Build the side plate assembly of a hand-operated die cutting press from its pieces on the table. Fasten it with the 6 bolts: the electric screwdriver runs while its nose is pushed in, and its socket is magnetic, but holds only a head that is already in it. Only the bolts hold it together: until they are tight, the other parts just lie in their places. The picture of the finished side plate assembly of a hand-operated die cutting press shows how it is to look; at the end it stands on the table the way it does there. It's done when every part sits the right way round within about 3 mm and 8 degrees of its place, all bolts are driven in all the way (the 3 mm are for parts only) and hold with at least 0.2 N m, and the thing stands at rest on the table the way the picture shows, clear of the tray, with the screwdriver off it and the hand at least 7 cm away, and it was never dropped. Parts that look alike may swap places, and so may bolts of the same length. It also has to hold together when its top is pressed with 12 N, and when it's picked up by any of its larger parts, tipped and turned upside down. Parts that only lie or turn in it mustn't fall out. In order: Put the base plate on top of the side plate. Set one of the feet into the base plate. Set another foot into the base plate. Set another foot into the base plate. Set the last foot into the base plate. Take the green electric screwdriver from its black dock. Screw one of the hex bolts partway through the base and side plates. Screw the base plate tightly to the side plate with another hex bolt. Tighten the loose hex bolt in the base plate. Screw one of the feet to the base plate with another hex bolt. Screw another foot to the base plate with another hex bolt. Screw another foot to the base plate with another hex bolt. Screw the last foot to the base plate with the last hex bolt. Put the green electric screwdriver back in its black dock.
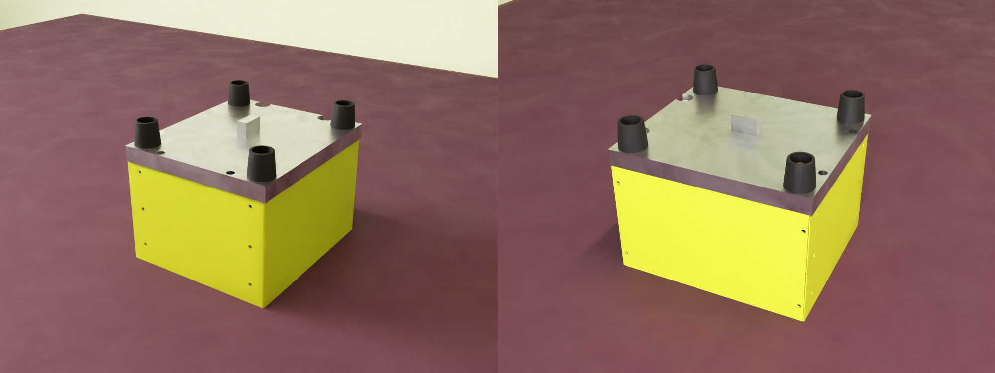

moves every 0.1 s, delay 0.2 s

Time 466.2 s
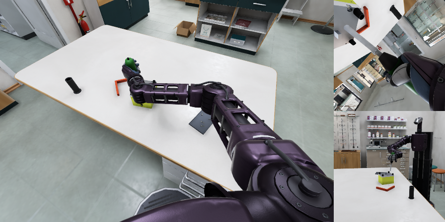C553 R466593386520497598403513520000t512537600i518538603m505528599r490538602l476540591e545577322 E482554

R522489490509479488500
R521490489508479488500
R521492488507479487500l499498500
R521493488507479486500
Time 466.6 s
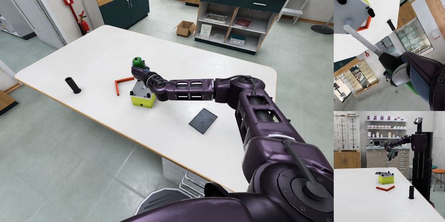C553 R474588382490483598404527495000t512537600i518538603m505528599r490538602l476540590e563570319 E482554

R521495488507480485500
R522495488506480484500i496471478
R522496486505481484500l499497499
R522497485504481483500
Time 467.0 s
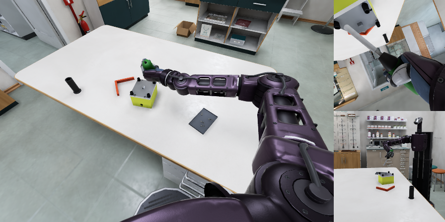C553 R481586377459479589416547473000t512537600i518538603m505528599r490538602l476541591e576564314 E482554

R522497484504481482500
R522497484503481482500
R523498483503482481500
R523498483502482481500
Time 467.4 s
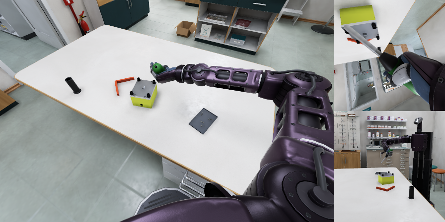C553 R489585371433486573439566457000t512537600i518538604m505528599r490538602l476541591e585558309 E482554

R523499482501483481500
R523501481501483480500
R523504480501484479500
R523507478500484479500
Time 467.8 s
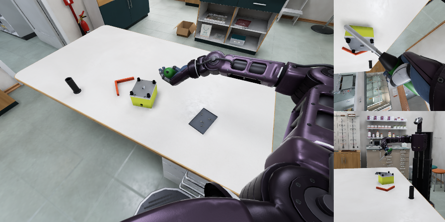C553 R498586363416504555469580448000t512537600i518538604m505528599r490538602l476541591e590552305 E482554

R522510477499485479500
R521514477499485479500
R520520478499486480500
R519526478498487480500
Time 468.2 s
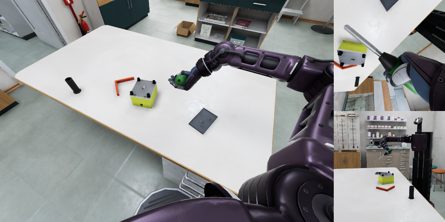C553 R508590354411528536504584445000t512537600i518538604m505528599r490538602l476541591e592549304 E482554

R518530480498489481500
R516534481498490482500
R514538483498491484500
R512540485498492486500
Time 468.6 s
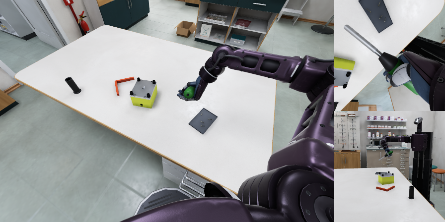C553 R516602345416551520534578447000t512537600i518538604m505528599r490538602l476541591e592550304 E482554

R511542486498494487500
R511543487499495488500
R510543488499495489500
R509543488499495490500
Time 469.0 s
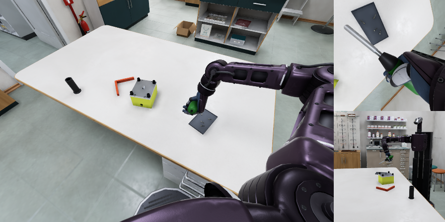C553 R521620339425566510553568450000t512537600i518538604m505528599r490538602l476541591e589554306 E482554

R507541490499496491500
R505538491499497492500
R504532492499498493500
R504526493500498495500
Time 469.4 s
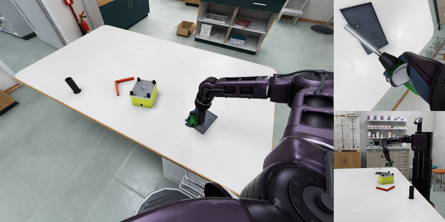C553 R525638335434575504565560453000t512537600i518538604m505528599r490538602l476541591e585560309 E482554

R503519494500498496500
R503513495e495503503
R502506497500500498500
R501501499
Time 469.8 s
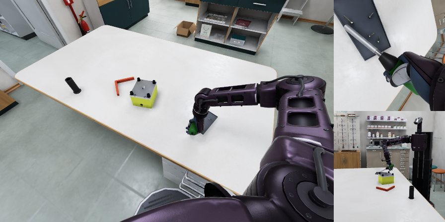C553 R527648332439579502570555454000t512537600i518538604m505528599r490538602l476541591e582563311 E482554

hold
hold
hold
hold
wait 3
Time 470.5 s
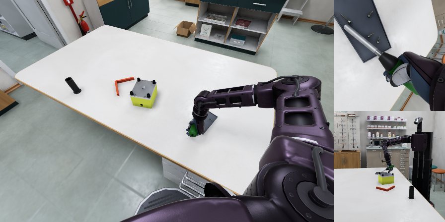C553 R527650332439580502570554454000t512537600i518538604m505528599r490538602l476540590e582563311 E482554

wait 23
Rl500497499
hold
hold
hold
R501499498l499498500
R502500498500499499500
R504500497
R504500496501499499500l500497499
R505500496
R505500496
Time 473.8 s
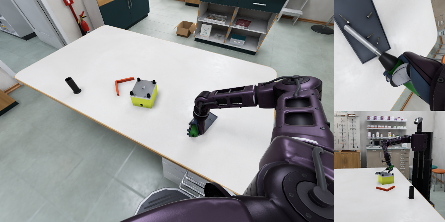C553 R529650331440580501571554455000t512537600i518538604m505528599r490538602l476541591e583563310 E482554

R505500496500499500500
R504501497
R502502498500499499500
R501503499
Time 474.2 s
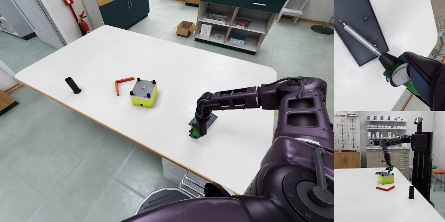C553 R531651330440580501571554456000t512537600i518538604m505528599r490538602l476540591e584563309 E482554

R500504500
R500504500
R500503500
R500501500
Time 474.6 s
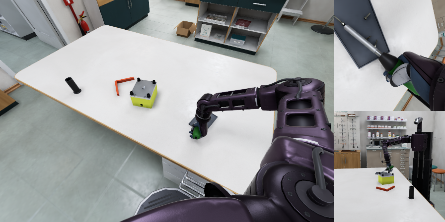C553 R531653330440580500572554456000t512537600i518538604m505528599r490538602l476540591e583564309 E482554

R500499500
R500499500
hold
R500499499500500500500
hold
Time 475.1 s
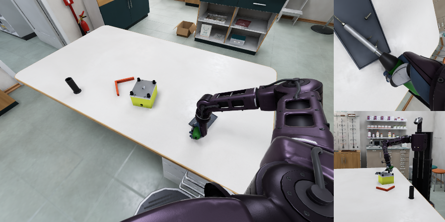C553 R531654331440580501572554456000t512537600i518538604m505528599r490538602l476540591e583565310 E482554

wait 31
R500498500
R500498502
R500499504l500497499
R501499506
R502499507
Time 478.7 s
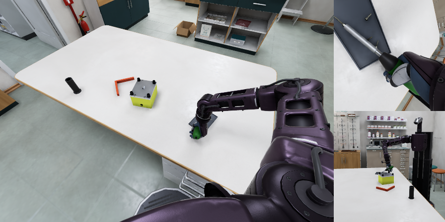C553 R531653331440580501572554456000t512537600i518538603m505528599r490538602l476540591e583565310 E482554

R503499509
R504499510
R504498509
R502498508
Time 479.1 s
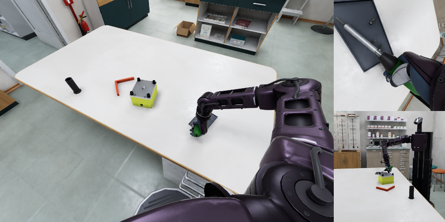C553 R533654335440580501572554456000t512537600i518538603m505528599r490538602l476540591e582565310 E482554

R500499506500501500500
R498499505500503500500
R497499504500504500500
R496498504500504500500
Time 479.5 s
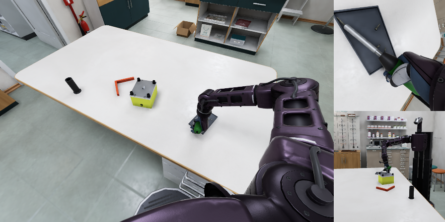C553 R533653338440580501571554455000t512537600i518538603m505528599r490538602l476540591e581565311 E482554

R496498503500504500500
R496499502500504500500
R497499502500503500500
R497499501500503500500
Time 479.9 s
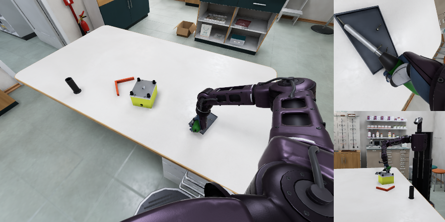C553 R532653340440580505568554451000t512537600i518538603m505528599r490538602l476540591e580565311 E482554

R497499501500503500500
R496499501500503500500
R496498502500503500500
R496498502
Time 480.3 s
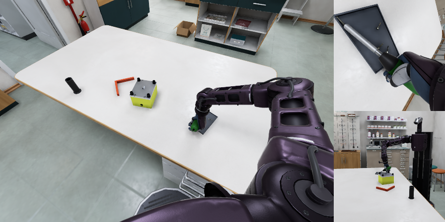C553 R531653341440580507566555449000t512537600i518538603m505528599r490538602l476540591e580566312 E482554

R497499501500503499500
R496499501500503499500
R496499501500503500500
R496499501
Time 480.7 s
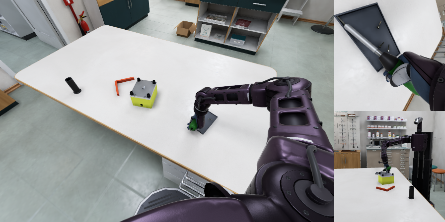C553 R530653342441580510564554446000t512537600i518538603m505528599r490538602l476540591e579566312 E482554

R497499501500502500500
hold
hold
hold
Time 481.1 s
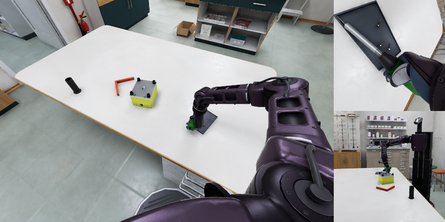C553 R528654343441580512562554444000t512537600i518538603m505528599r490538602l476540591e578566313 E482554

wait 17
Rl499498499
hold
hold
hold
hold
hold
hold
hold
hold
hold
hold
R498498499
hold
hold
R500499500
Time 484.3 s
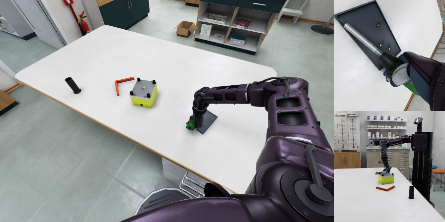C553 R528653343441580512562554443000t512537599i518538603m505528599r490538602l476540590e578566313 E482554

R500498501
hold
hold
R500499500
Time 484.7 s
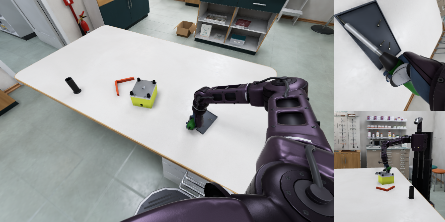C553 R528653343441580512562554443000t512537599i518538603m505528599r490538602l476540590e578566313 E482554

R501499501
R500499499
R499499499
hold
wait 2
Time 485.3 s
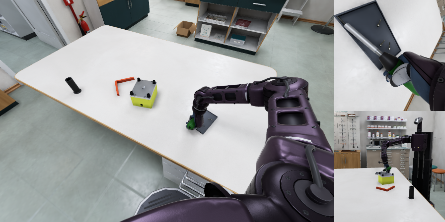C553 R528653343441580512562554443000t512537599i518538603m505528599r490538602l476540590e578566313 E482554

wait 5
R500499500501500500500
R500499501501501502500
R499499501503502504500
R498498502505504508500
R498497503507505511500m500498499
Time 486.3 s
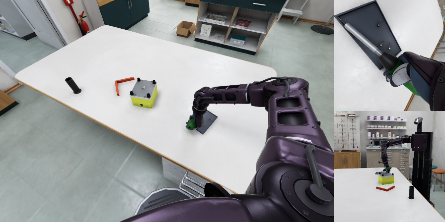C553 R528653344440579514560556443000t512537599i518538603m505528599r490538602l476540590e579567312 E482554

R498497503507506512500
R498497502508506513500
R497496503508506513500
R498496502508506513500
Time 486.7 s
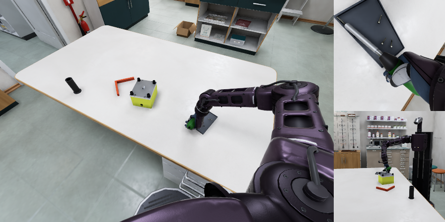C553 R527652345431568526547569445000t512537600i518538603m505528599r490538602l476540590e584567308 E482554

R498495502508506513500
R498495502509507514500
R498495502508506514500
R498495502508506513500
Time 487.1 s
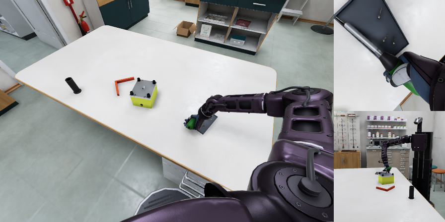C553 R526651347423551539528582450000t512537600i518538603m505528599r490538602l476541590e590568303 E482554

R499495502508506513500
R499495502508507513500l499498500
R499495502508507513500
R498495501507506512500
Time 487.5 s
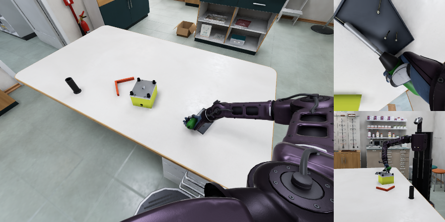C553 R525648348420531551507590458000t512537600i518538603m505528599r490538602l476541590e593570298 E482554

R499496500506505510500l500497499
hold
R499499499500500500500
R498501499496497494500
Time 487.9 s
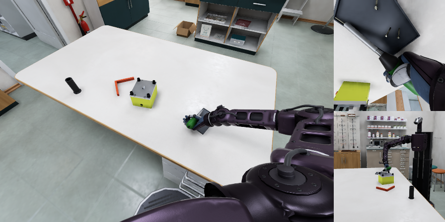C553 R525646349421513560490594467000t512537600i518538603m505528599r490538602l475541591e595575292 E482554

R499503498494494490500
R499503498492493488500
R500503497491493487500
R501502497491493486500
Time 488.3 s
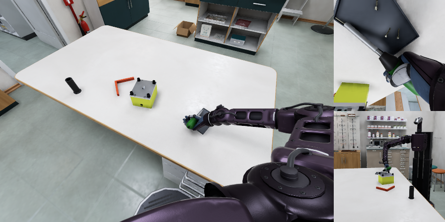C553 R525648349420523555500592462000t512537600i518538603m505528599r490538602l476541591e593571297 E482554

R501503497491493486500e489489516
R500503497492493486500
R500503497492493486500l500497499
R501502496492493487500
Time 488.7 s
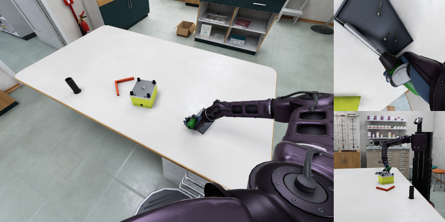C553 R526650347421543544520586452000t512537600i518538603m505528599r490538602l476541591e589566303 E482554

R501502496491493487500
R501502496491493486500
R501501497492492486500
R502501496492493487500
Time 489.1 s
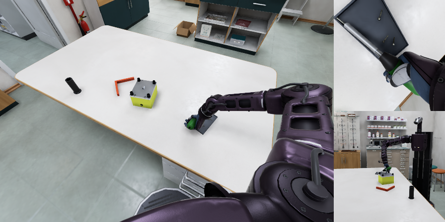C553 R527652346427561531540575446000t512537600i518538603m505528599r490538602l476541591e585565308 E482554

R502501496492494488500
R502500497493495489500
R501500498495496492500
R500500498497497495500
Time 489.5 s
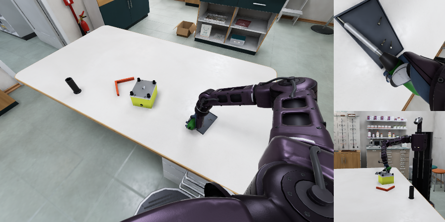C553 R528653344437576517557560444000t512537600i518538603m505528599r490538602l476541591e579565313 E482554

R500499499
hold
hold
hold
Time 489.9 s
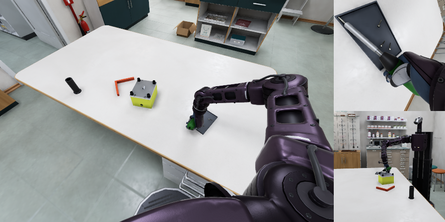C553 R529654343441580512562555444000t512537600i518538603m505528599r490538602l476541591e577565314 E482554

hold
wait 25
R500498499
R500497499
R500496499t507524487
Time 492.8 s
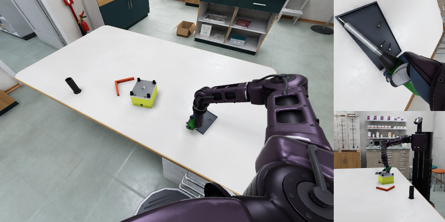C553 R529654344441580512562555444000t512537600i518538603m505528599r490538602l476541590e577565314 E482554

R500496499
R500496498
R500496497
R499496496
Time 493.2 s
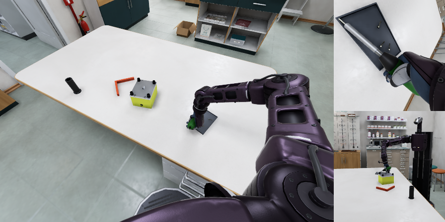C553 R529653343441580512562555444000t512537600i518538603m505528599r490538602l476540590e578564313 E482554

R499496495
R498496493
R496494489
R495492487
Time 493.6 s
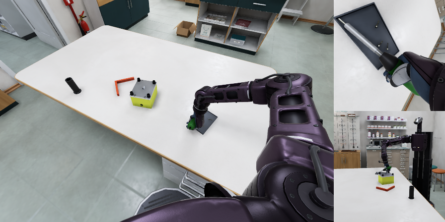C553 R529652342441580512562555444000t512537600i518538603m505528599r490538602l476540590e579563313 E482554

R496493488
R498495492
R498497495
R499498498
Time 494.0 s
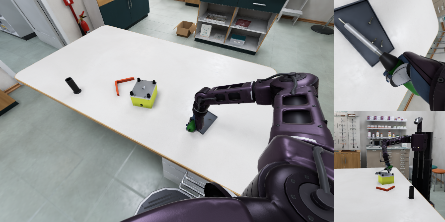C553 R527650338441580512562555444000t512537600i518538603m505528599r490538602l476540590e580562312 E482554

hold
hold
hold
hold
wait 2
